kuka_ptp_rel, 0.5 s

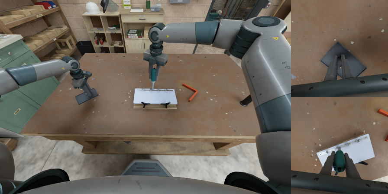R joints 102 18 -102 86 -78 82 -84, 649 -42 166, 0 1 -100, -49 -87 -1, 32. L joints 85 57 -99 87 -92 77 -59, 632 440 15, 0 0 -100, -100 -1 0, 13. Torso joints 626. Base. Camera 132 3 586, 64 1 -77, 2 -100 0

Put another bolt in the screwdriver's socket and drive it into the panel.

R: PTP_REL {A1 0.52, A2 0.02, A3 0.28, A4 -0.10, A5 0.46, A6 0.50, A7 -0.12}
R: GRIP(0.4)
L: PTP_REL {A1 2.71, A2 0.63, A3 -2.93, A4 1.00, A5 1.50, A6 -0.57, A7 12.81}
SET_torso({t1 -7.0})
